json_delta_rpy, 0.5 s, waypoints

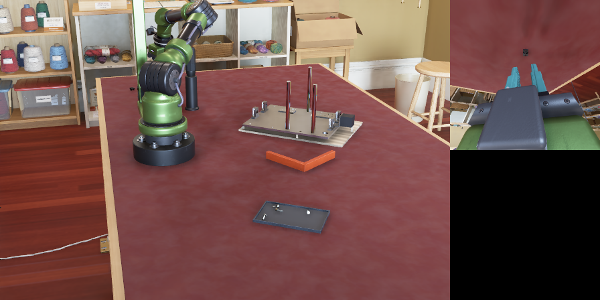R 62 591 75, -10 25 -96, -81 -58 -7, 26. Camera -162 -1522 617, 20 91 -37, 98 -22 -1

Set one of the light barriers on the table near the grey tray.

{"arm": {"position": {"x": -1.8, "y": -1.7, "z": -24.7}, "rotation": {"roll": -2.5, "pitch": 2.8, "yaw": -10.9}}}
